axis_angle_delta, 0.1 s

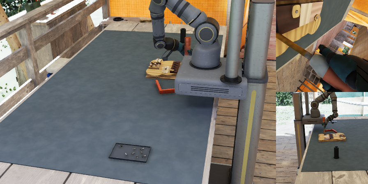R 133 -234 141, -91 16 -38, -13 -99 -9, 0, tips 58 79 65, 17 26 69, 4 21 57. Base. Camera -47 1532 831, 25 -85 -46, -97 -26 -4

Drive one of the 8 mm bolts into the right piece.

position: 0.1 0.1 -0.2; rotation: -0.15 -0.99 0.02 0.3; thumb: -0.3 0.1 0.2; index: 0.0 -0.1 -0.7; middle: 0.1 0.4 -0.6
base: 0.0 0.0 0.0
